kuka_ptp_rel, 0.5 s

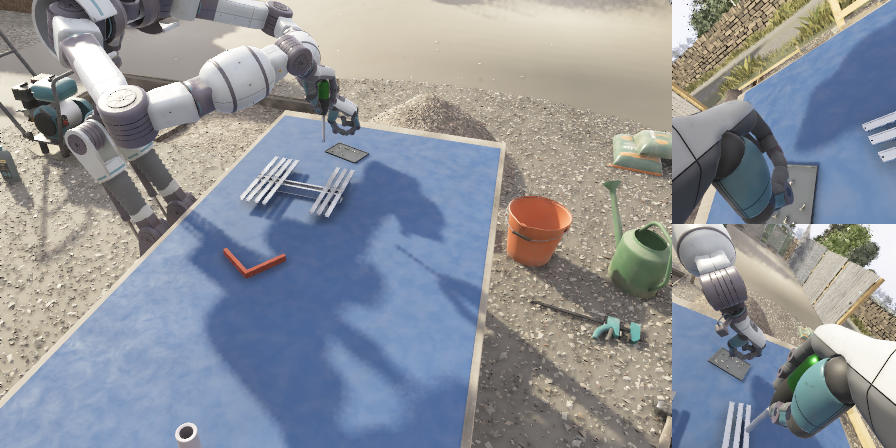R joints 95 41 -69 98 93 -56 -20, 748 -24 328, 7 16 -98, 33 93 18, 16, tips 24 40 153, 33 77 155, 9 77 155. L joints 86 51 -85 107 30 -73 79, 746 239 107, 4 7 -100, -97 -24 -5, 0, tips 24 -51 133, 28 -66 135, 9 -55 84. Torso joints 495. Base. Camera 1220 -1434 968, -23 77 -59, 95 30 2

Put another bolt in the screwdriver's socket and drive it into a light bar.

R: PTP_REL {A1 0.07, A2 -6.08, A3 1.73, A4 -7.05, A5 7.76, A6 -5.95, A7 -14.05}
R: GRIP(0.6)
R: SET_thumb({thumb_x 0.9, thumb_y -1.1, thumb_z 1.0})
L: PTP_REL {A1 0.55, A2 0.42, A3 -7.11, A4 6.20, A5 -24.22, A6 2.38, A7 -9.57}
